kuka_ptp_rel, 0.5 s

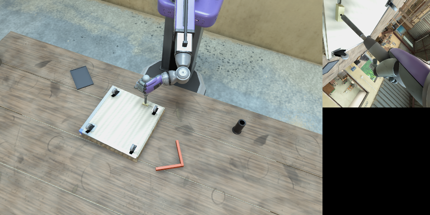R joints -19 71 74 -86 -75 11, 634 -39 200, -9 -100 -4, 98 -8 -19, 0, tips 35 65 102, 19 32 74, 6 29 74, -8 26 68, -20 27 69. Torso joints 690. Base. Camera 1275 283 1107, -51 -14 -85, -35 94 5

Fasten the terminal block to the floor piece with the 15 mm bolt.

PTP_REL {A1 -0.06, A2 -0.23, A3 1.1, A4 -0.04, A5 -0.03, A6 0.23}
GRIP(0.2)
SET_little({little_x 0.0, little_y 0.0, little_z -1.0})
